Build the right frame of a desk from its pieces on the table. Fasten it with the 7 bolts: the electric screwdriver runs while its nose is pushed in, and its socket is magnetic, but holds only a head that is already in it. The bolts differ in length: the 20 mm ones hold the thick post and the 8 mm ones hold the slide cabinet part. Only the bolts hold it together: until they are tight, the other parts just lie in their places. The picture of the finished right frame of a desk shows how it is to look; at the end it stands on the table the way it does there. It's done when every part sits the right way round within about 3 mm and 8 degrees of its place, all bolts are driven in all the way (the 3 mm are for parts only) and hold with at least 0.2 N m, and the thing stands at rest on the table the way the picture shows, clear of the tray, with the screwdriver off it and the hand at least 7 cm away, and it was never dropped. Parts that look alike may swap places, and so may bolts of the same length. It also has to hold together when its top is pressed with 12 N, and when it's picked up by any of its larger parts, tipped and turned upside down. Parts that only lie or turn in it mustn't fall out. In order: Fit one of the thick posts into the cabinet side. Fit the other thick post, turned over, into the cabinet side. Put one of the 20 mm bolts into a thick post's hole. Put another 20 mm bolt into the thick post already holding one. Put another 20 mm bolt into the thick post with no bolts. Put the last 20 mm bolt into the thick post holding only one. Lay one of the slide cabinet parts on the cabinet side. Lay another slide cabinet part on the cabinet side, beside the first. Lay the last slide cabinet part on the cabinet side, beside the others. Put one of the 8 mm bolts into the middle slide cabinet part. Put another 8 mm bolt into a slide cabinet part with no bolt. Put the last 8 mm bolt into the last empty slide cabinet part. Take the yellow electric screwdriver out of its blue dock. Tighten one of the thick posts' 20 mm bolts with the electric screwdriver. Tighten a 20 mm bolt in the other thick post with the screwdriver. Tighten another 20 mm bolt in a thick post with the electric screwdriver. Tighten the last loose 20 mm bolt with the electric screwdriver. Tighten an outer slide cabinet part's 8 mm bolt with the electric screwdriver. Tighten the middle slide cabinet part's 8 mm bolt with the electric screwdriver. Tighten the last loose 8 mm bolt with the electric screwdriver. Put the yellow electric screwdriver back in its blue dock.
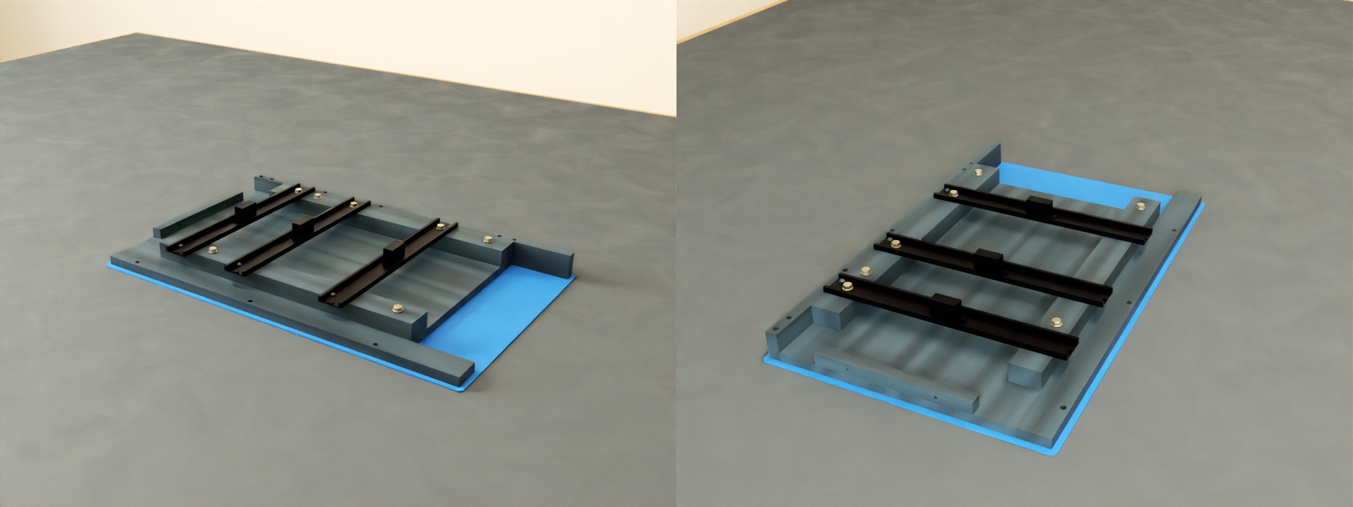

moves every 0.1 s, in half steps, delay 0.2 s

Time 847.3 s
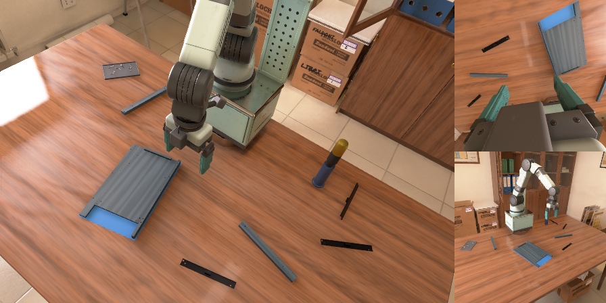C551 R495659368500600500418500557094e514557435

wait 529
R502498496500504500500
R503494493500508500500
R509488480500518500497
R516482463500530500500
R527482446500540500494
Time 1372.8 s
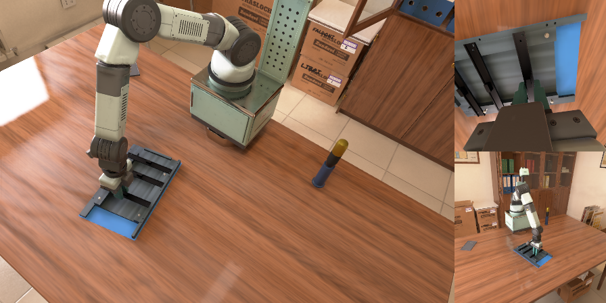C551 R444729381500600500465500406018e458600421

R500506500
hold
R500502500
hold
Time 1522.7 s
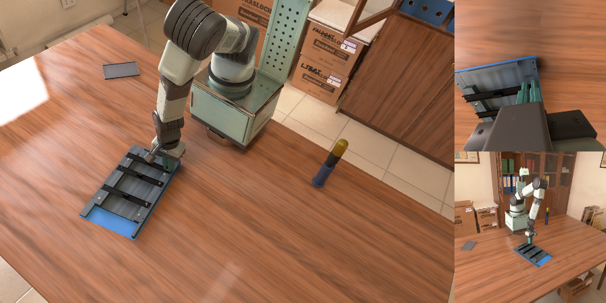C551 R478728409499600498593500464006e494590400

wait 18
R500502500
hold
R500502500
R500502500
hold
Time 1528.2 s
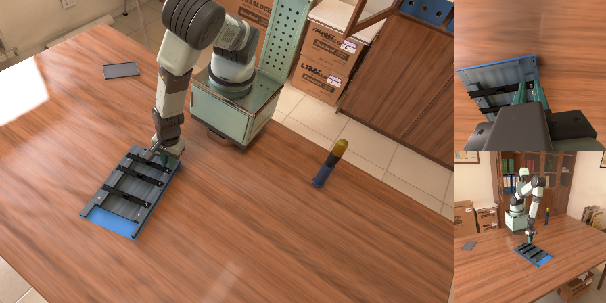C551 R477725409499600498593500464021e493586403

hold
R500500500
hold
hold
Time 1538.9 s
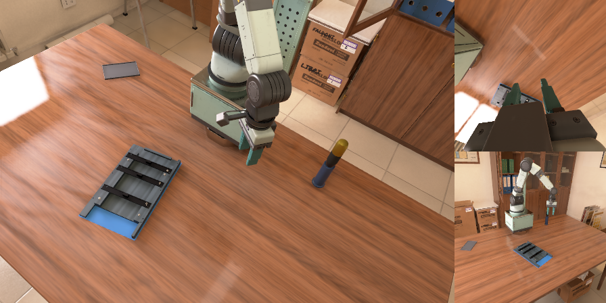C551 R540666380498600499529500404047e512556438

R605488510501530498500
R604490516500530500504
R605492523500530500500
R600494530501530498503
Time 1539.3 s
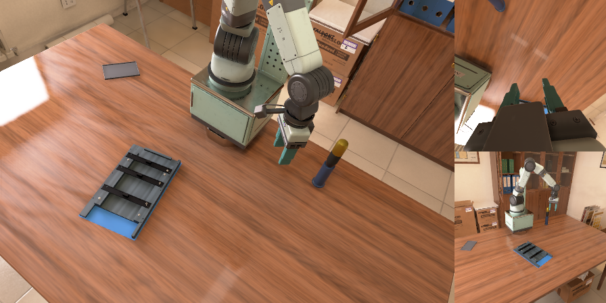C551 R562663383499600500507500400054e521556434

R600494536501530498500
R598496542500530500500
R597500548500530500500
R597504552499532497503
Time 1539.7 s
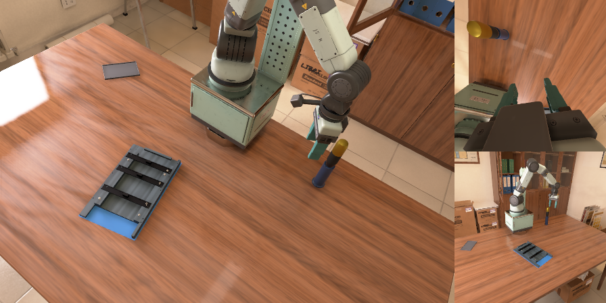C551 R583662390499600500486500401057e530558432

R592506554499534497500
R582510557501534498500
R572518557501534498500
R559526549500534500500
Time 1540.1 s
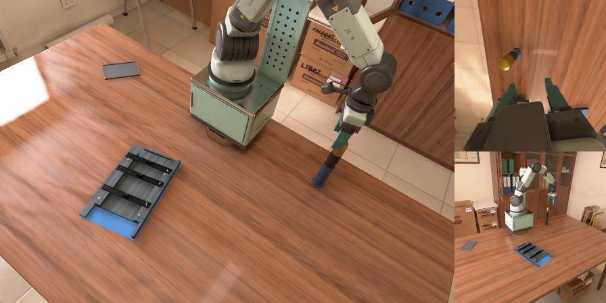C551 R602663401499600500463500407060e541559431

R543530538500528500500
R525526524501518498500
R511520511501510498500
R503512503
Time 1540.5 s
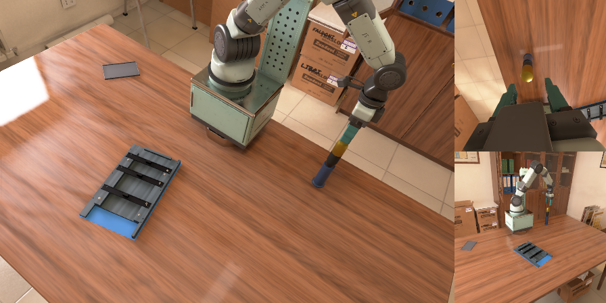C551 R612668410500600500445500417060e549562431

hold
hold
hold
hold
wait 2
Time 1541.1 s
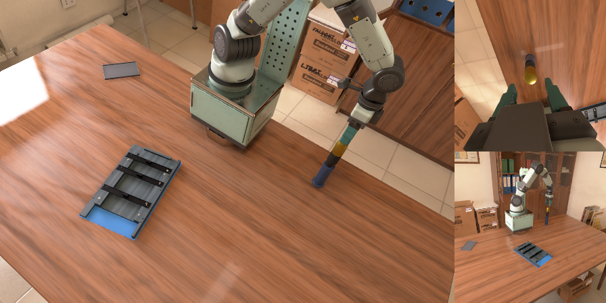C551 R612670410500600500443500418060e550562430

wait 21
R500504500
R500512500
R500526500
R500542500
R500556500
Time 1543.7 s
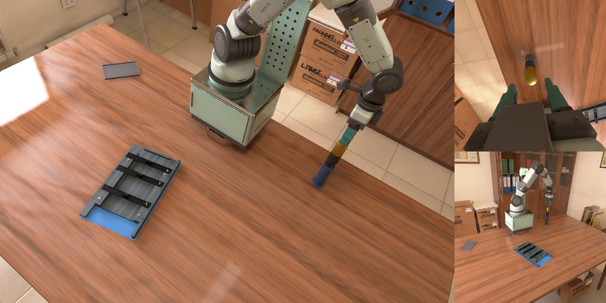C551 R612673410500600500443500418060e551563429

R500562500
R500564500
R500566500
R500562500
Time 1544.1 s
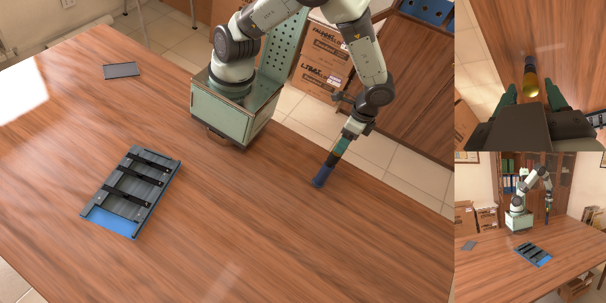C551 R613685410500600501443500418060e557568424

R500552500
R499540502
R497524501
R500510500
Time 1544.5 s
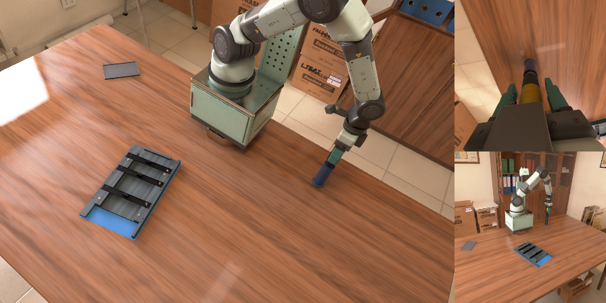C551 R612696410500600501443500418060e563574421

hold
hold
R500500500500500500460
R500500500500500500460
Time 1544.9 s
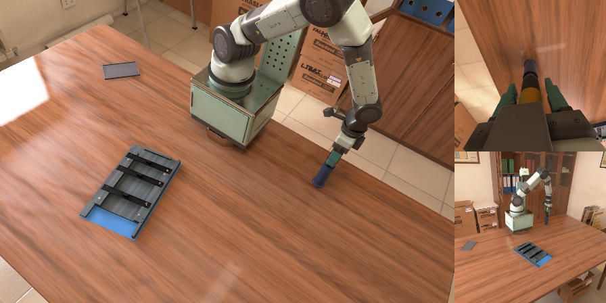C551 R612698410500600500443500418060e563575420

R500500500500500500460
R500500500500500500460
hold
hold
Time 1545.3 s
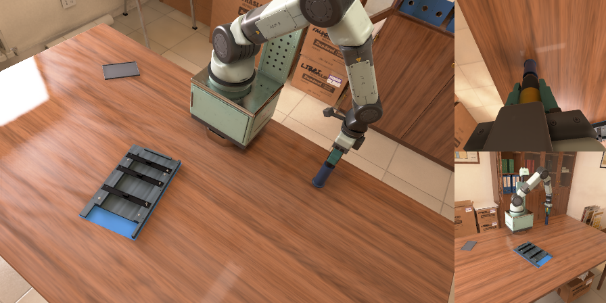C551 R612698410500600500443500418037e563575420

hold
hold
hold
hold
hold
hold
R500500500500500500500
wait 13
R500496500
R500488500
R500474500
R500462500
R500444500
R499430502
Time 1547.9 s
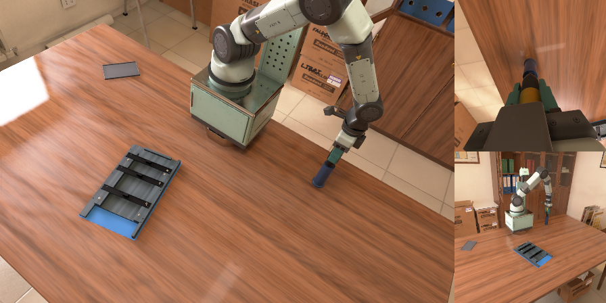C551 R612695410500600500443500418037e561572422

R501418503
R500410500
R493408495500506500500
R482416490500512500500
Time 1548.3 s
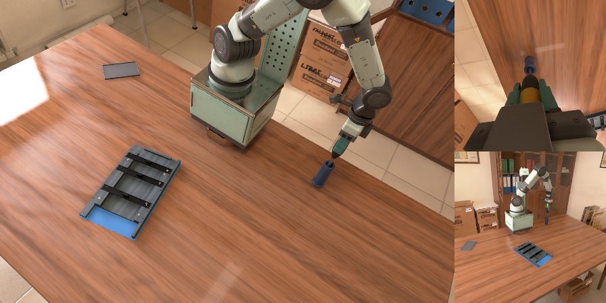C551 R612680410500600500443500418037e553565428

R464436482500518500500
R446450475500524500500
R426468469500528500500
R413478465500530500500
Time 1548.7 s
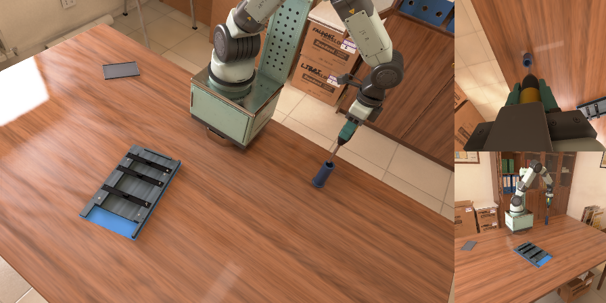C551 R607664407500600500435500424037e544558436

R404486466499532502500
R402488469499530502500
R400490475500530500500
R398492478500530500500
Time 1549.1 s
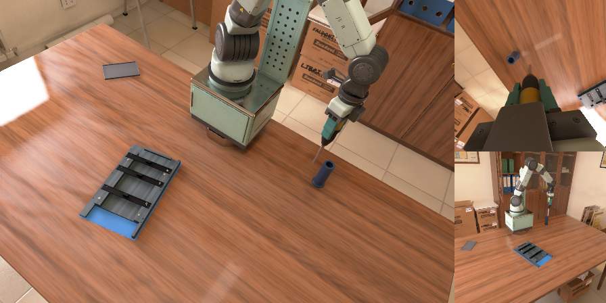C551 R588660401500600500420500440037e535554443

R399494483499530502500
R399496487499528502500
R397498491500530500500
R398498494500530500500
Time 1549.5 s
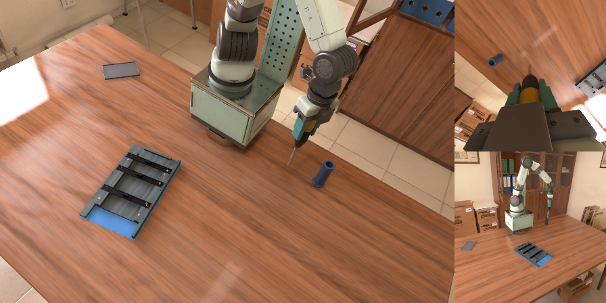C551 R567659396500600500409500459037e529551451

R398500495502532501500
R396502499502532501500
R396506499500534500500
R396506499499534502500
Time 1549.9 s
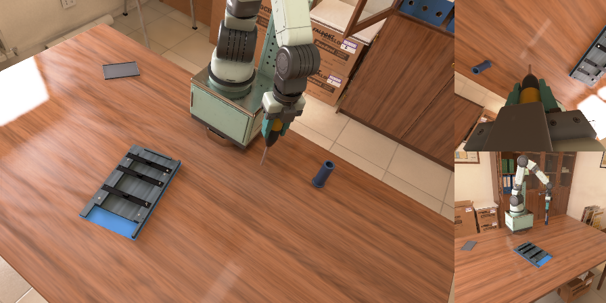C551 R545659395500600500402500481037e525550457

R396508499499536502500
R395510501499536502500
R397514502500536500500
R397516502502534501500
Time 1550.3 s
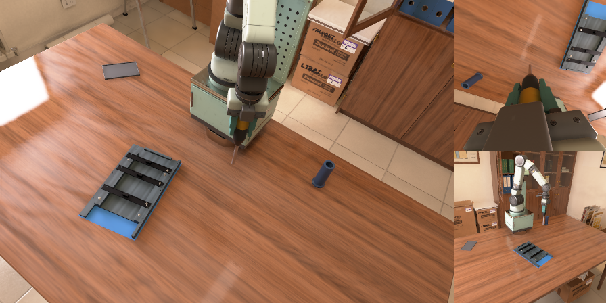C551 R523661395500600500400500506037e522550457

R397520502501534503500
R400522505499534502500
R398528509500536500500
R404536511500536500500
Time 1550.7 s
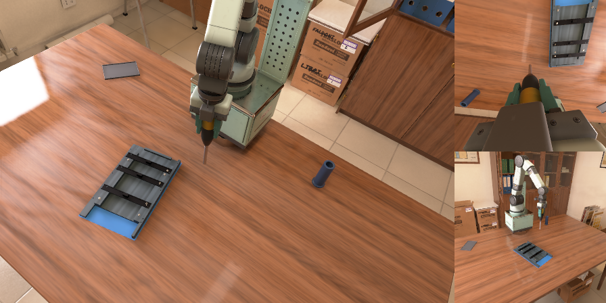C551 R501665396500600500405500531037e516551452

R412546513499536502500
R425552514499534502500
R441558512500530500500
R457562510500524500500
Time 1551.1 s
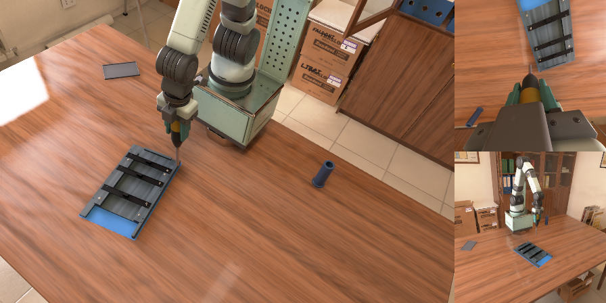C551 R482674399500600500416500554037e507554444

R478554506500514500500
R490542502500508500500
R497528501
R498514499
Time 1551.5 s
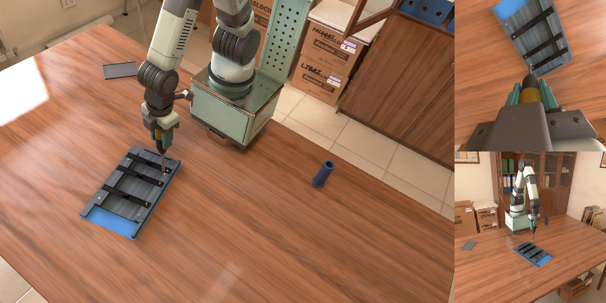C551 R474686400500600500425500566037e499559435

R500504500
hold
hold
hold
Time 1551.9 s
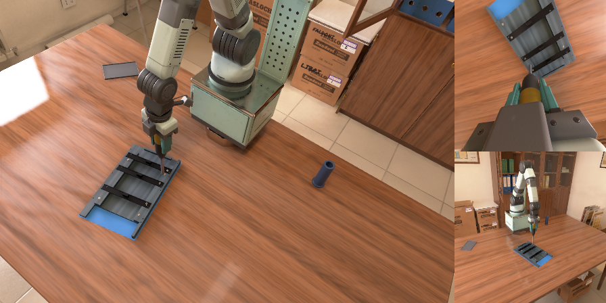C551 R474690401500600500426500567037e498560434

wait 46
R502500501
R503500503
R506502507
R508502508
R507504505
